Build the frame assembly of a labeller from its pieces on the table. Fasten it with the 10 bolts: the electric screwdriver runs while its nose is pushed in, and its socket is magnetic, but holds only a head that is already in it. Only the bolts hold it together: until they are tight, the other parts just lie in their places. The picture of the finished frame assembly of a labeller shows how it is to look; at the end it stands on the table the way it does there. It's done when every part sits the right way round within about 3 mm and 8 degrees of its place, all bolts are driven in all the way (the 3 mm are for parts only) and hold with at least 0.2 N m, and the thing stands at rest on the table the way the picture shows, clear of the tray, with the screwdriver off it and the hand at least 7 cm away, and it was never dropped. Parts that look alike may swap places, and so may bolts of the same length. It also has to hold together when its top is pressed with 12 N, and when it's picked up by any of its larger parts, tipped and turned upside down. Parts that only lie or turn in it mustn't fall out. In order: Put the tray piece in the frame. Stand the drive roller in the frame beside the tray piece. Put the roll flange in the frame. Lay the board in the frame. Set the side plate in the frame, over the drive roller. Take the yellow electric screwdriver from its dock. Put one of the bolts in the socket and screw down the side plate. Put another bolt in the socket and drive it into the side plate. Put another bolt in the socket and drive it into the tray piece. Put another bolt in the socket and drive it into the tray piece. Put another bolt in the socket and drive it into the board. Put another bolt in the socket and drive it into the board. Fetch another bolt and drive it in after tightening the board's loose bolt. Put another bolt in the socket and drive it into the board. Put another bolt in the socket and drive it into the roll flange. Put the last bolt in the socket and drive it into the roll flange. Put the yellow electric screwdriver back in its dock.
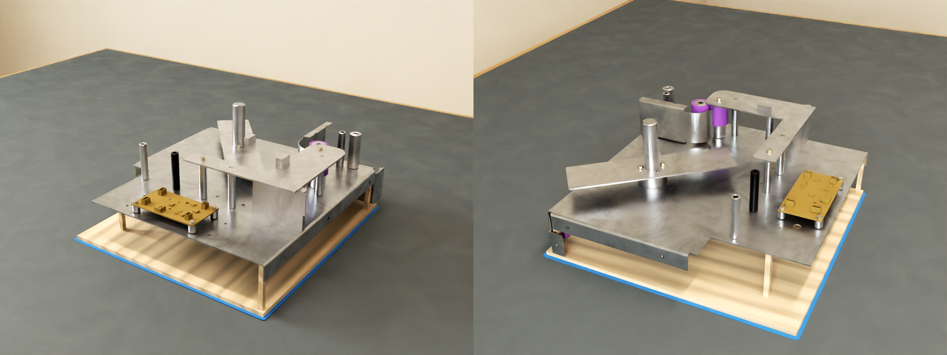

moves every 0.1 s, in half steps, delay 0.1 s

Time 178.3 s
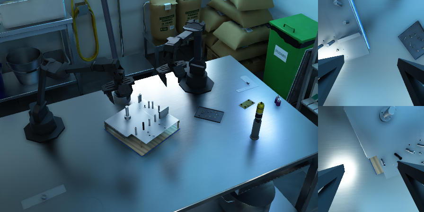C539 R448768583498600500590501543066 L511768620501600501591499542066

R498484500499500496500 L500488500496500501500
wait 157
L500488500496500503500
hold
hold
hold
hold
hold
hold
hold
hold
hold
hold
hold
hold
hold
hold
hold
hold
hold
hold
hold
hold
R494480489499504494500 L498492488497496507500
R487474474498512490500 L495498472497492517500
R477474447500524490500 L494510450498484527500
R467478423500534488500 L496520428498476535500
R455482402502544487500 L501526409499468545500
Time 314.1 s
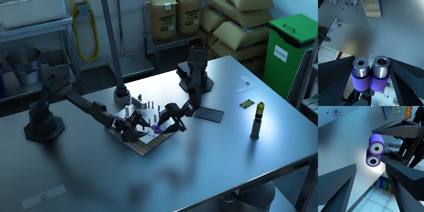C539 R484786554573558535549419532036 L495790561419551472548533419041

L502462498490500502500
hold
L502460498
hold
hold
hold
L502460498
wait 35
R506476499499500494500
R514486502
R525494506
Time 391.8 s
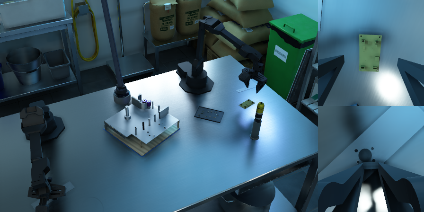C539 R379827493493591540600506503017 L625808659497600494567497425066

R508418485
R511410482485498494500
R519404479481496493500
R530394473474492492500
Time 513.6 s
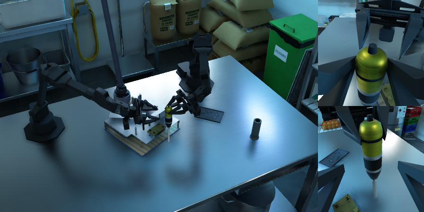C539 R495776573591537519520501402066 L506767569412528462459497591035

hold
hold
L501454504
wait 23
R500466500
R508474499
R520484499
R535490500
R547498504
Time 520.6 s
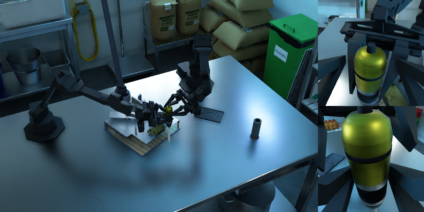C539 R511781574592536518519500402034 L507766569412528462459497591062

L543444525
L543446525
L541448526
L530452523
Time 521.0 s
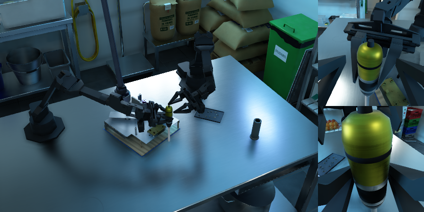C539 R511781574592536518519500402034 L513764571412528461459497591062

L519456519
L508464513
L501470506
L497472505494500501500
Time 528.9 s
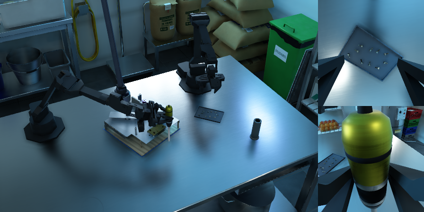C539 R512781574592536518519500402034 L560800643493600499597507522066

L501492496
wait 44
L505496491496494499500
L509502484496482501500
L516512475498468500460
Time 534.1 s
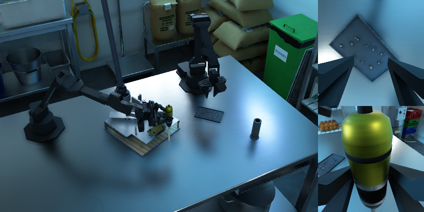C539 R512781574592536518519499402034 L564807639493600498585507552032

L548556457500412500500
L548556459500412500500
L547554464500414500500
L543548468500420500500
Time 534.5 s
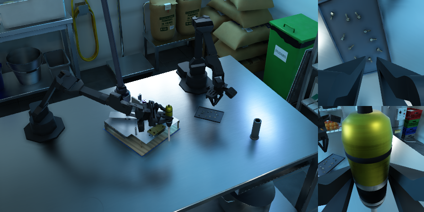C539 R512781574592536518519499402034 L571817634494600498550505586013

L536538474500430498500
L529526479500448498500
L521514482498468498500
L514502485498484498500
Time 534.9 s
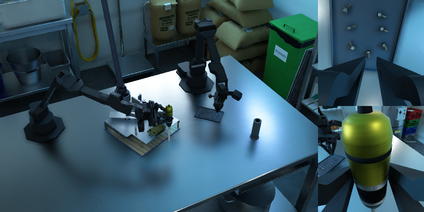C539 R512781574592536518519499402034 L575823632495600498519503598013

L508494488496494499500
L503488491
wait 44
L503492493
L501502496498496498500
L502512498498494500500
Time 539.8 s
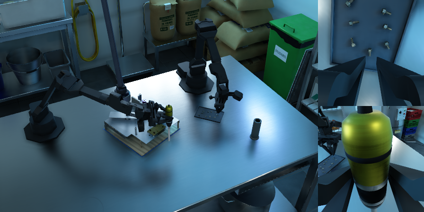C539 R512780574592536518519499402034 L576824632495600498516503599013

L500520498498490500500
L500524498500490500500
L500520498
L500516498500494500500
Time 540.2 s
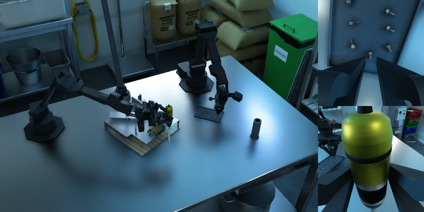C539 R512780574592536518519499402034 L576827632495600498511503599013

L500512498
hold
L500504498
L499500496
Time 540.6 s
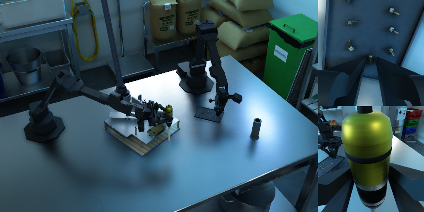C539 R512780574592536518519499402034 L576829632495600498510502599013

L501494494496500499500
L503490491
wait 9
L503490491496500499487
hold
hold
hold
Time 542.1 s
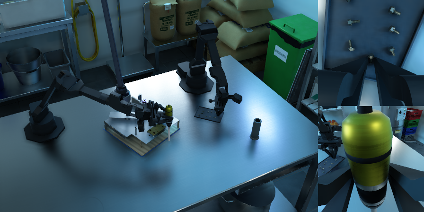C539 R512780574592536518519499402034 L576829632495600498510503599002

hold
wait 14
R500444502498500490500
R500420512498498486500 L502482489
R499390529495494485500 L504472487493500497500
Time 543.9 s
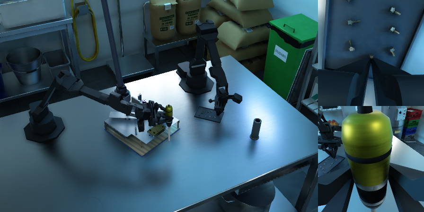C539 R512780574592536518519499402034 L576829632495600498510503599002

R499366555495490483500 L500464486
R500348581495486483500 L497456484492500499500
R496334608495480481500 L482456489493500507500
R491328625495476483500 L465460496496500515500
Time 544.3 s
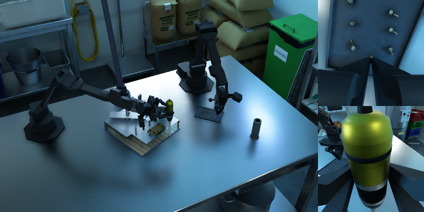C539 R512773582591535523524500403034 L575826632494600498510503600002

R483328637493476485500 L441468508502502524500
R475328638493478485500 L418476518508502533500
R467332640494478487500 L391484529512502545500
R459342639496480487500 L369492539517500554500
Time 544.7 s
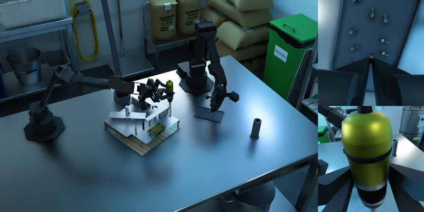C539 R511759603587535534536499407034 L563824635477597503510499599002

R452354638496480489500 L354486537517500562500
R446366637496480487500 L348476534516498568500
R440382638498478488500 L349462528512496573500
R436400635498478490500 L351448521511492577500
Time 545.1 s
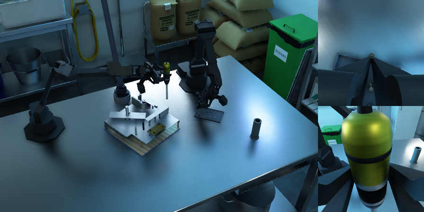C539 R506750625582537543547499412034 L541821640445583511511494599002

R437414620498482490500 L356432514507490580500
R442428603500484490500 L363420505506488580500
R452436577500488490500 L373408495502486581500
R462442551504492487500 L386402487500482581500
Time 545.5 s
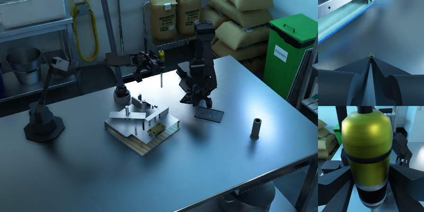C539 R499748643577539551556499417034 L519811642415552510509495600002

R472446525 L405402478497478576500
R479448510 L424408472495476566500
R484446499 L438424470495476552500
R483442497 L449440474497480539500
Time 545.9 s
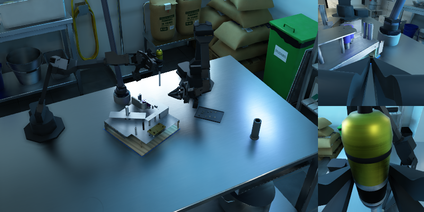C539 R498751647576539553557499418034 L505797639402518498498499600002

R487442498 L456458481496486523500
R491446495502500489500 L462470490
R491446495 L467480497
L474486500496498501500
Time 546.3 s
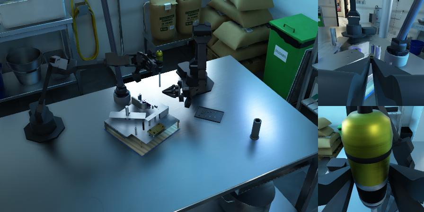C539 R498752647575539553558499418034 L499793637401508493493498600002

L482486501
R491446495502502489500 L488486500
L494488499
L498490498
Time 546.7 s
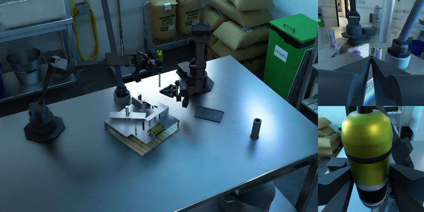C539 R498752647575539553558499418034 L496792637401509493493499600002

R491446497
hold
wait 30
L500490498496500501509
L500486502
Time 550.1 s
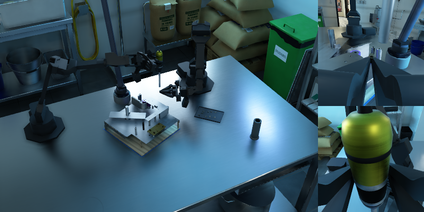C539 R498752647576539553557499418034 L496792637401509493492499600002

L499484506
L499478508
L500476510
L498476513496502499509
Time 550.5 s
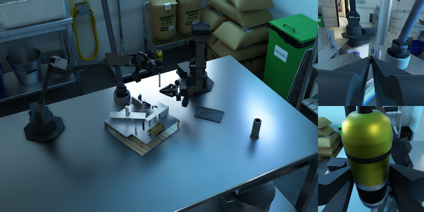C539 R498752647576539553557499418034 L496791637401509493492499600003

L498476513
L498478511
L498482511
L497484509
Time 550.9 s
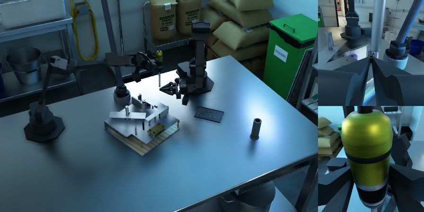C539 R498752647576539553557499418034 L496789639401509493493499600003

hold
L499488504498500500500
L500488500
hold
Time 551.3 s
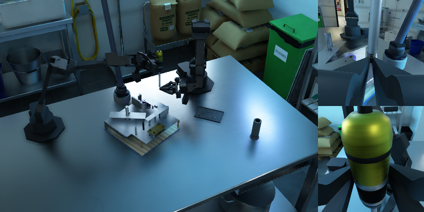C539 R498752647576539553557499418034 L496789639401509493493499600003

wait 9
L500484498
L500480498494500501500
L500476498492500501500
L500476498
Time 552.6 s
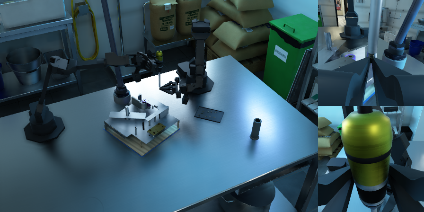C539 R498752647576539553557499418034 L496789640401509494493498600003

L500474498
L500472498
L500472498492502503500
L500474498
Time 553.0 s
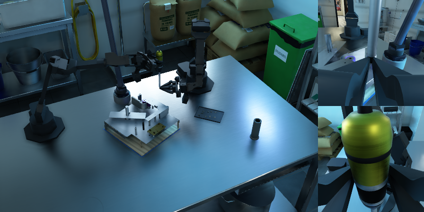C539 R498751647576539553557500418034 L496787640401509494493499600003

L500474498
L499476496492500503500
L499480496
L499484494494498503500
L499486494496498503500
hold
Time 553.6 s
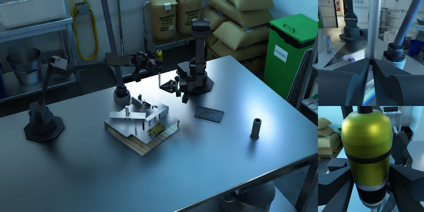C539 R498751647576539553557500418034 L496787640401509494494499600003

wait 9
L499486496496498503514
R491446497 L499488496496498503506
R492444499502500489500 L500490498496500501500
hold
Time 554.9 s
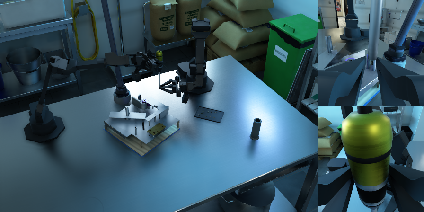C539 R498751646576539553557500418034 L496787640401509494493499600007

L500492500
L500494500
L502500500498498500506
L504504499
